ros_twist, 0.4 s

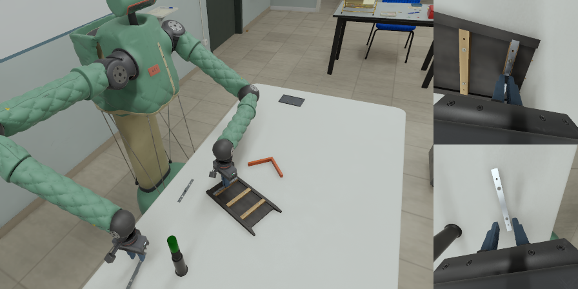R 508 -740 57, -1 0 -100, -98 -22 1, 29. L 639 -275 35, 0 0 -100, -93 37 0, 7. Camera 1070 -1028 1011, -40 65 -65, 88 46 -8

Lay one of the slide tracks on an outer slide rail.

right_twist: {linear: {x: -0.004, y: -0.002, z: -0.073}, angular: {x: 0.02, y: -0.02, z: 0.00}}
right_gripper: {position: 0.029}
left_twist: {linear: {x: 0.000, y: 0.000, z: 0.000}, angular: {x: 0.00, y: 0.00, z: 0.00}}
left_gripper: {position: 0.000}
